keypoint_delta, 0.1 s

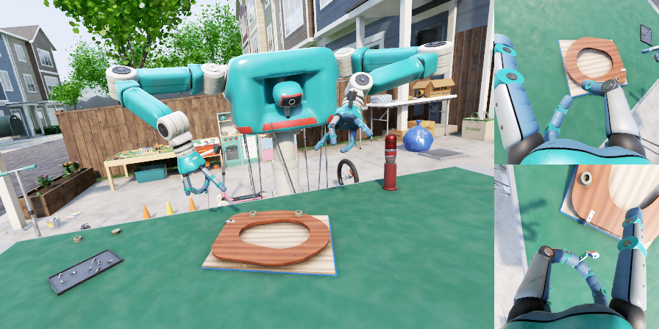R -164 261 741, 24 97 4, -54 16 -82, 0, tips 0 -5 111, 85 0 118, 0 5 111, -75 0 122. L 241 161 719, -48 69 -53, -73 -66 -20, 23, tips 0 18 123, 96 0 108, 0 -18 123, -96 0 109. Base. Camera 382, -3 25 97, 99 12 0

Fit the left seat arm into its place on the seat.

R539488496519494502518496503t500505497i500500500m500492494r500500500 L505501500487496508492503507t500499500i500500500m500500500r500500500
